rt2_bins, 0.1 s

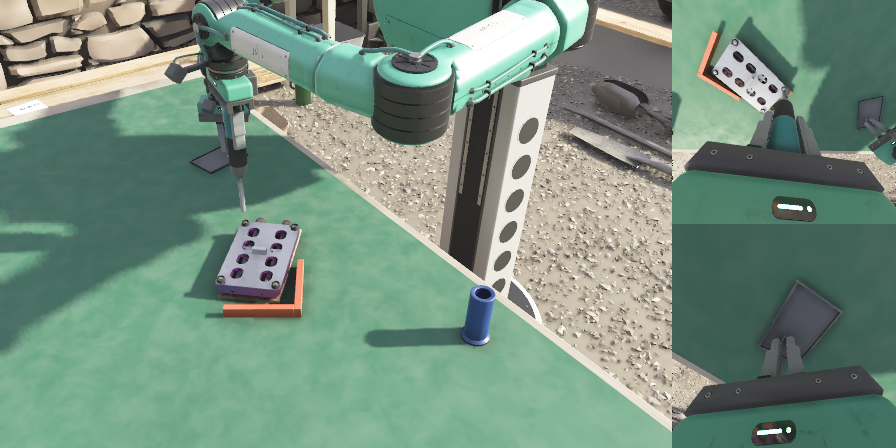R 432 -327 792, 0 -1 -100, 82 -57 0, 9. L 550 -29 985, -1 0 -100, -16 -99 0, 34. Base. Camera 975 887 1527, -46 -66 -59, -82 57 0

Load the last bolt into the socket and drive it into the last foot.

0 129 129 128 128 128 156 234 128 128 128 128 128 128 199 128 128 128
